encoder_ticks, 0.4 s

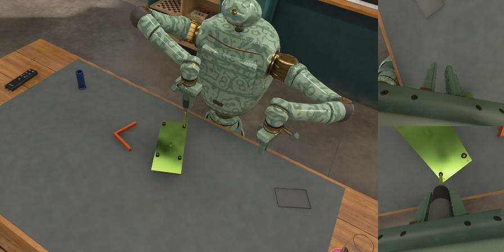R joints 130 24 -115 125 131 -77 112, 360 -75 989, -2 1 -100, -1 -100 -1, 33. L joints 103 66 -83 114 138 -123 166, 443 324 1022, 0 0 -100, 97 -26 0, 18. Torso joints 289. Base. Camera 1310 405 1930, -63 -30 -71, -51 85 9
3526,2320,738,3469,3534,1170,3327,33,3223,2802,1104,3341,3623,652,3932,18,289,0,0,2048

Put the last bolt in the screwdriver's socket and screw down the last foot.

3524,2319,737,3471,3530,1173,3330,23,3223,2802,1104,3342,3622,652,3932,18,289,0,0,2048
